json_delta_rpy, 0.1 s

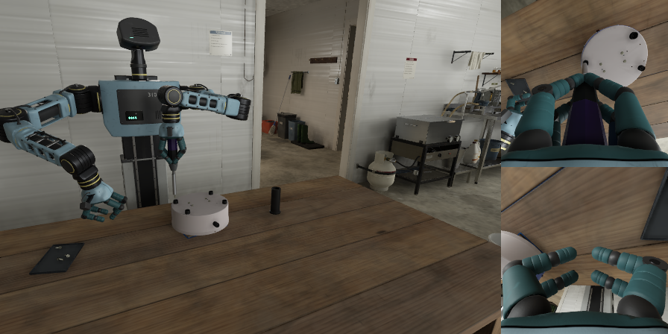R 480 -170 865, -12 29 -95, -37 -90 -23, 17, tips 19 -17 109, 19 16 109, -19 17 109, -19 -16 109. L 414 49 1022, 0 -1 -100, 33 95 -1, 0, tips 20 6 128, 19 -7 129, -19 -7 129, -19 9 129. Base. Camera 1443 -146 1320, -86 42 -30, 43 90 2

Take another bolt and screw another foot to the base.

{"right": {"position": {"x": 0.2, "y": -15.3, "z": -5.3}, "rotation": {"roll": -3.4, "pitch": 1.0, "yaw": -7.4}, "grip": 0.17, "ring": {"ring_x": 0.0, "ring_y": -1.6, "ring_z": 0.1}}}
